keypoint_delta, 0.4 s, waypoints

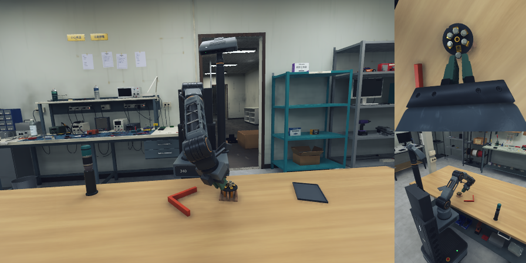R 71 294 657, 40 81 43, 75 -2 -66, 11. Base. Camera 369, -1 15 99, 100 4 0

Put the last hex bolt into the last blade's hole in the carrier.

R502507504504499497497499503 B500500500
